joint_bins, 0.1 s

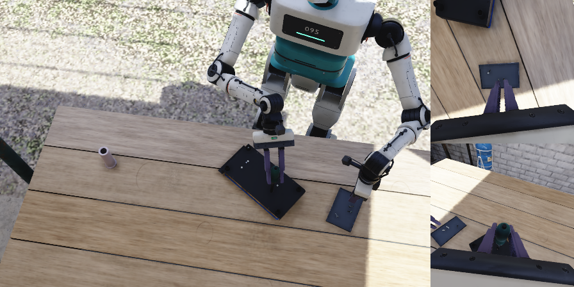R joints 57 7 -53 93 28 -80 32, 608 60 228, 63 34 -70, 47 -88 0, 31. L joints 38 40 -26 91 50 -105 113, 508 331 90, 9 -3 -100, -100 -2 -9, 10. Torso joints 370. Base. Camera 1207 166 1661, -40 -22 -89, -41 91 -4

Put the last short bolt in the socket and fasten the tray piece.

128 128 128 128 128 128 128 41 126 124 128 121 121 129 145 20 128 128 128 128
